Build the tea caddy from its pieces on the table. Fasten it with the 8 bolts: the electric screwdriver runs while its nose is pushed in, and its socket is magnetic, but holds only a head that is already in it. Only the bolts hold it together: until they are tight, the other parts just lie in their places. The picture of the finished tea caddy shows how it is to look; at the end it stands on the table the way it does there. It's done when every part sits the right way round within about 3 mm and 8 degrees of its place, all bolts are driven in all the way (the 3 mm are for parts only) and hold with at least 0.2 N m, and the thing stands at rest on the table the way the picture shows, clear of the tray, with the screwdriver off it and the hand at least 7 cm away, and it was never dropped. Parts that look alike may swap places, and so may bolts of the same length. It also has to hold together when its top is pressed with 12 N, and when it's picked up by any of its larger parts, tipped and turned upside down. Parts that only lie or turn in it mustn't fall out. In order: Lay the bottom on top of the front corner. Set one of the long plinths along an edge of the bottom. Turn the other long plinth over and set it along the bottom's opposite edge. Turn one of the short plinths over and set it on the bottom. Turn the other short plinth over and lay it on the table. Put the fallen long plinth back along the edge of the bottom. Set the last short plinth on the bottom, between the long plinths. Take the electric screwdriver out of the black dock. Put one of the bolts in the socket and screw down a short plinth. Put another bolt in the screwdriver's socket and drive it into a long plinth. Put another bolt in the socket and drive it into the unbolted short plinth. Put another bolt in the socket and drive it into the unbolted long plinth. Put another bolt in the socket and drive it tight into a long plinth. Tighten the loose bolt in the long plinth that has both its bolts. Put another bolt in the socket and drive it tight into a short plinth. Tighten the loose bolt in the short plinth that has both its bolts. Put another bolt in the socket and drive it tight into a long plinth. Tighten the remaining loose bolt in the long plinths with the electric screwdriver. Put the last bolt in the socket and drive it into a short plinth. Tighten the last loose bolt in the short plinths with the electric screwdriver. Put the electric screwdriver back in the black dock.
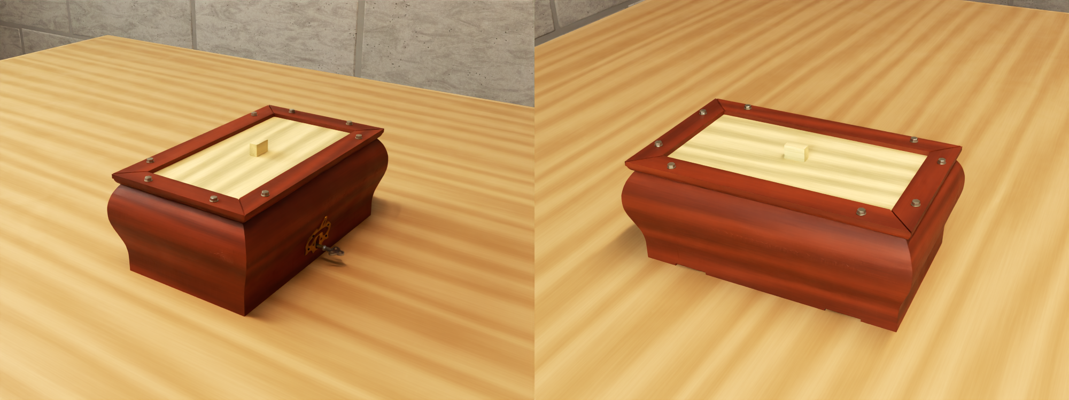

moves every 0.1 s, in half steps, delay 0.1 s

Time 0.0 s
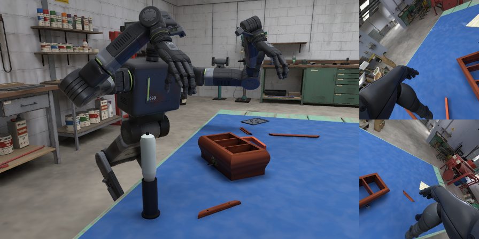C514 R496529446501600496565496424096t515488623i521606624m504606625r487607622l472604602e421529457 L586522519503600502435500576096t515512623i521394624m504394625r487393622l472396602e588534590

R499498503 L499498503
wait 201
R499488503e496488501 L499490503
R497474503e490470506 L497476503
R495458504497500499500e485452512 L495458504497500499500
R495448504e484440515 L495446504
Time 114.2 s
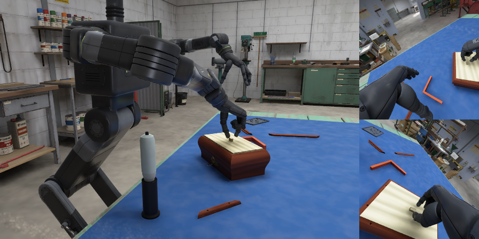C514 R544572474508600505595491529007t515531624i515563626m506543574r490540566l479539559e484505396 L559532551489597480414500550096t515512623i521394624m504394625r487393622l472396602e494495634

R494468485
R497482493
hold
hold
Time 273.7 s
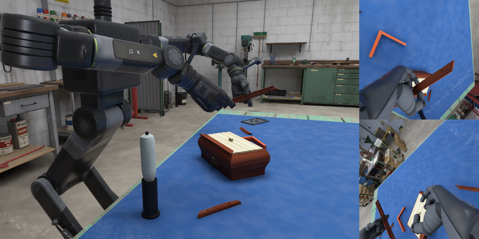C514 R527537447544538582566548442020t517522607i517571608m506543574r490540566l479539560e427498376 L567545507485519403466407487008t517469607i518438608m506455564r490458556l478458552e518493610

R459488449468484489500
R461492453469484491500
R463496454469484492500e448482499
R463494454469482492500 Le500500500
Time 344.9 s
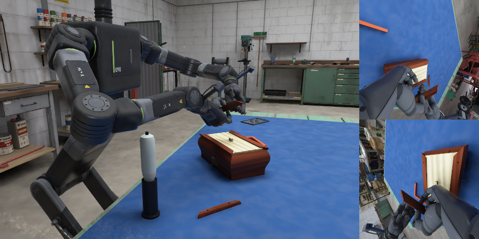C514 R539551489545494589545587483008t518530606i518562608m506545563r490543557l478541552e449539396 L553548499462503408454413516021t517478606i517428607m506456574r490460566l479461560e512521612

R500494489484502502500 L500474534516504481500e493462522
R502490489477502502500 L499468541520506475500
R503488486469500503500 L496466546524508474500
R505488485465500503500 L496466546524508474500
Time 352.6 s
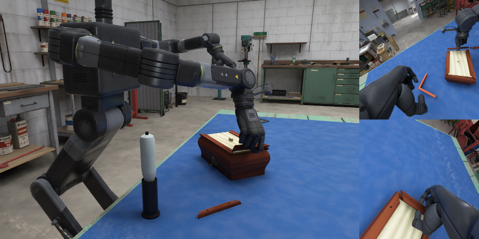C514 R552580453487597522535525410008t518530606i518562608m506545563r490543557l478541552e485513420 L549531552488597480415500552021t517478606i517428607m506456574r490460566l479461560e485496636

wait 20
R497500499t499502499
R498502501
R499506498503500501500
R499506498
R499508498
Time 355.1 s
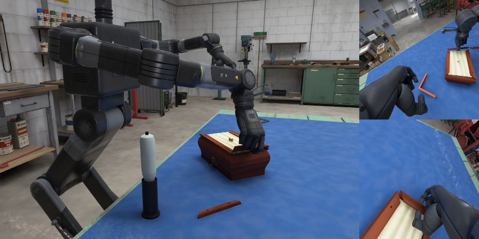C514 R552581453486596523535526410008t517531606i518562608m506545563r490543557l478541552e485513420 L549531552488597480415500552021t517478606i517428607m506456574r490460566l479461560e485496636

R499508498t500502499
R497508499
R497508499
R497508499
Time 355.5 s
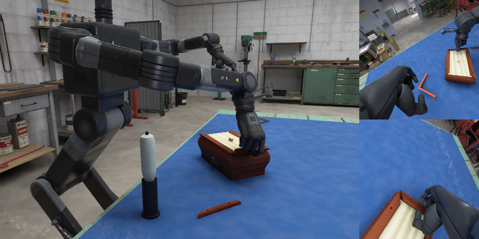C514 R552583453486596523535526410008t517531606i518562608m506545563r490543557l478541552e485515421 L549531552488597480415500552021t517478606i517428607m506456574r490460566l479461560e485496636

R497508499
R497498499
hold
hold
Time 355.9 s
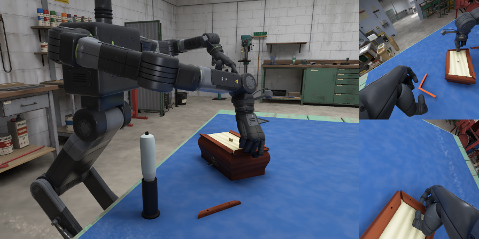C514 R552583453486596523535526410008t517531606i518562608m506545563r490543557l478541552e485515421 L548531552488597480415500552021t517478606i517428607m506456574r490460566l479461560e485496636

hold
R497498499
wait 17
Rt501502498
hold
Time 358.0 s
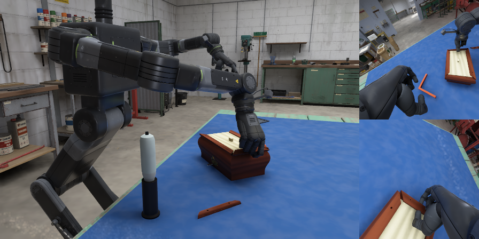C514 R552583453486596523535526410008t517531606i518562608m506545563r490543557l478541552e485515421 L549531552488597480415500552021t517478606i517428607m506456574r490460566l479461560e485496636

hold
Rt500502499
hold
hold
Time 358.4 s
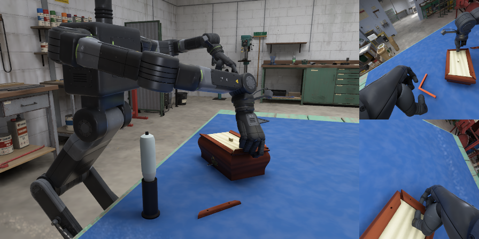C514 R552583453486596523535526410008t518531606i518562608m506545563r490543557l478541552e485515421 L549531552488597480415500552021t517478606i517428607m506456574r490460566l479461560e485496636

hold
Rt499502499
hold
hold
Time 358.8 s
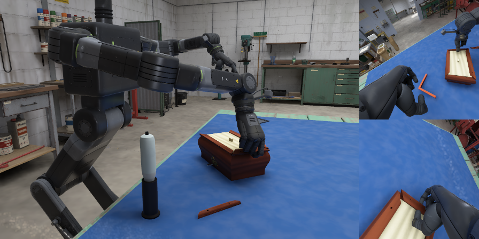C514 R552583453486596523535526410008t518531606i518562608m506545563r490543557l478541552e485515421 L549531552488597480415500552021t517478606i517428607m506456574r490460566l479461560e485496636

hold
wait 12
R496496500
R496496501500498500500
R497496503
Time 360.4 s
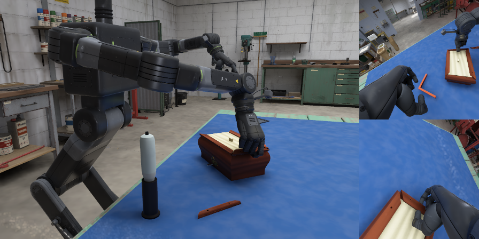C514 R552583453486596523535526410008t518531606i518562608m506545563r490543557l478541552e485515421 L549531552488597480415500552021t517478606i517428607m506456574r490460566l479461560e485496636

R500498504500498500500
R497498503
hold
hold
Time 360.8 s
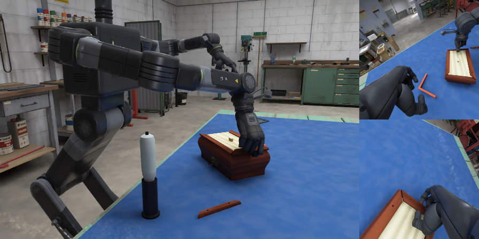C514 R552583454486596522536526410008t518531606i518562608m506545563r490543557l478541552e485515421 L549531552488597480415500552021t517478606i517428607m506456574r490460566l479461560e485496636

hold
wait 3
Ri500495498
hold
hold
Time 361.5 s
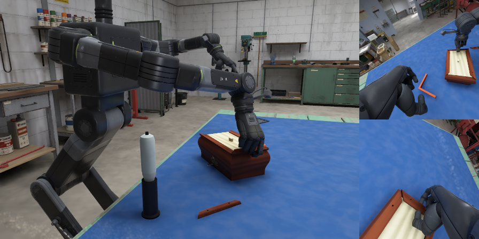C514 R551583454486596522536526410008t518531606i518562608m506545563r490543557l478541552e485515421 L549531552488597480415500552021t517478606i517428607m506456574r490460566l479461560e485496636

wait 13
Rt500502498
hold
hold
R500498500i501495498
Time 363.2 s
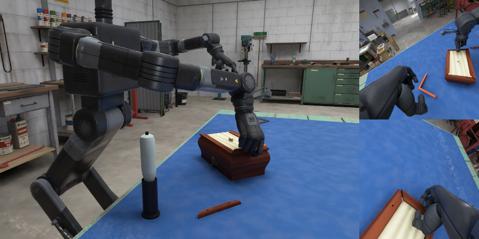C514 R551583454486596522536526410008t518531606i518562608m506545563r490543557l478541552e485515421 L549531552488597480415500552021t517478606i517428607m506456574r490460566l479461560e485496636

hold
R498498501500498500500
hold
hold
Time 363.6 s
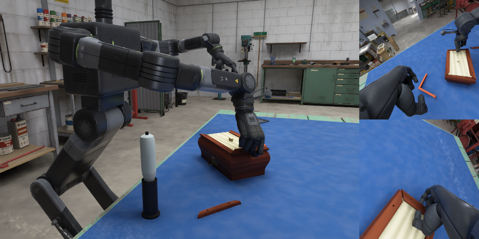C514 R552583454485596522537526411008t518531606i518562608m506545563r490543557l478541552e485515421 L549531552488597480415500552021t517478606i517428607m506456574r490460566l479461560e485496636

R499498498
hold
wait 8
Rt499501499
hold
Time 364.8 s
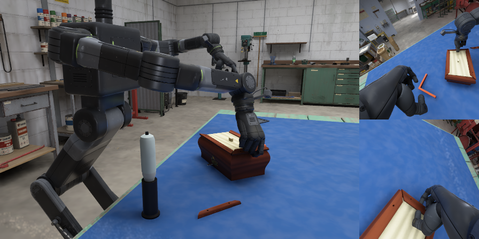C514 R552583454485596522537526411008t518531606i518562608m506545563r490543557l478541552e485515421 L549531552488597480415500552021t517478606i517428607m506456574r490460566l479461560e485496636

hold
hold
Rt500502499
hold
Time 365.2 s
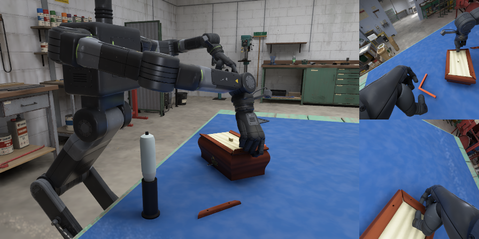C514 R552583454485596522537526411008t517531606i518562608m506545563r490543557l478541552e485515421 L549531552488597480415500552021t517478606i517428607m506456574r490460566l479461560e485496636

hold
hold
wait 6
Rt500501499i501497499
Rt501500500i500499500
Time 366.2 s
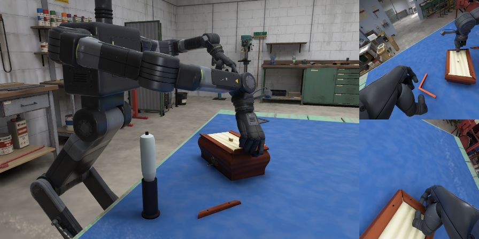C514 R552583454485596522537526411008t517531606i518563608m506545563r490543557l478541552e485515421 L549531552488597480415500552021t517478606i517428607m506456574r490460566l479461560e485496636

Rt500499500i500501500
Rt500498500i500502499
Rt499497500
Rt499497500i499503500
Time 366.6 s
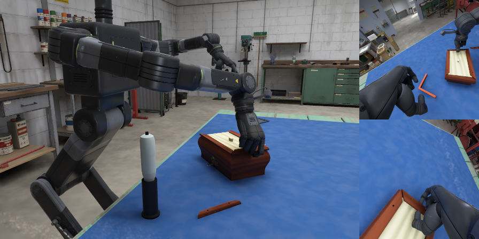C514 R552583454485596522537526411011t518528606i518565608m506545563r490543557l478541552e485515421 L549531552488597480415500552021t517478606i517428607m506456574r490460566l479461560e485496636

Rt499496500i499504500m500500501r500500501l500500501
Rt500498500m500499505r500499502l500500503
Rm500499507r500498506
Rm500499507r500499504l501498505
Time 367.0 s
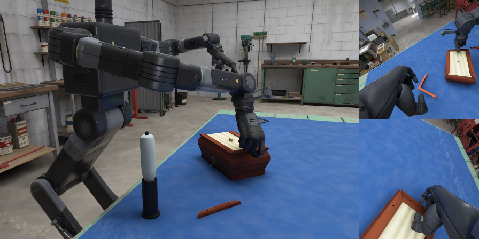C514 R552583454485596522537526411016t517525606i517569608m506543568r490541559l478541554e485515421 L549531552488597480415500552021t517478606i517428607m506456574r490460566l479461560e485496636

Rm500500505r500499503
Rm500500504r500500502l500499502
R497496499l500500502
R497492499r500500502
